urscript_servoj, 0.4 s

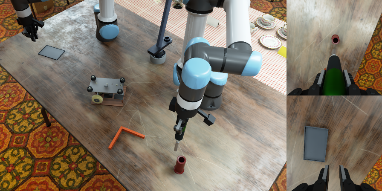R joints -30 -4 117 114 90 32, 502 -518 950, 0 1 -100, 88 47 0, 19. L joints -32 -11 101 91 88 -106, 487 514 1097, 2 -3 -100, 96 27 1, 31. Camera 925 739 1859, -46 -43 -78, -68 73 0
servoj([-0.5269, -0.0646, 2.0483, 1.9920, 1.5669, 0.5566]) # right
rq_move(199) # right
servoj([-0.5515, -0.1869, 1.7686, 1.5847, 1.5361, -1.8488]) # left
rq_move(162) # left

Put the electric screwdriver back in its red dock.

servoj([-0.5258, -0.0643, 2.0478, 1.9918, 1.5685, 0.5580]) # right
servoj([-0.6144, -0.1645, 1.8144, 1.6556, 1.5455, -1.9125]) # left
rq_move(252) # left
